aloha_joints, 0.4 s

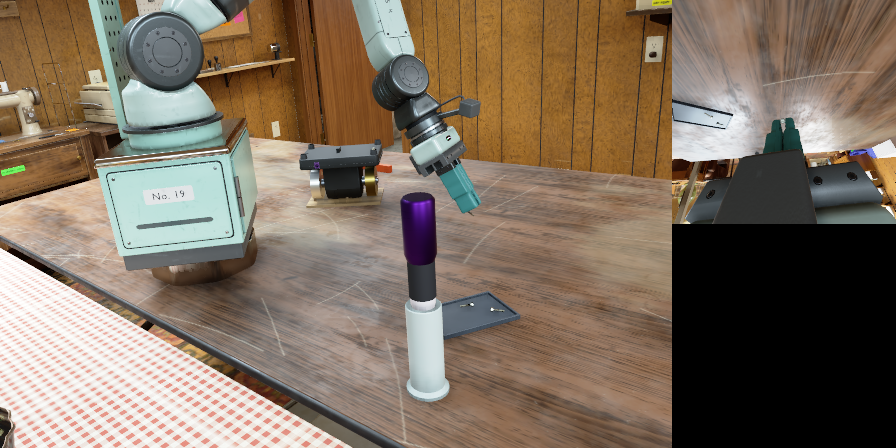R joints -25 52 -32 125 -19 -17 -119, 467 -102 97, 41 -27 -87, 53 85 -1, 6. Camera 243 -975 408, 0 94 -35, 99 -4 -10
[-0.444, 0.913, -0.561, 2.184, -0.331, -0.290, -2.080, 0.06]

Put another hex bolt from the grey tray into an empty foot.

[-0.308, 0.777, -0.230, 2.023, -0.410, 0.138, -2.022, 0.00]
